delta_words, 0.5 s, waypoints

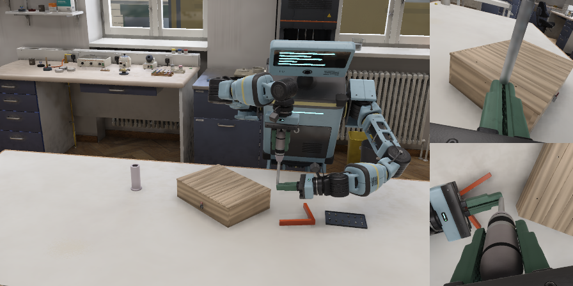R 235 591 1477, -1 100 0, -97 -1 25, 33. L 243 748 1474, -96 16 24, 25 0 97, 2. Base. Camera 1643, 0 37 93, 100 -1 0

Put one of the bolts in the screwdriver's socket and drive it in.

R down 2 ccw 1 close 33 L right 0 tipaway 0 open 11 B500500500
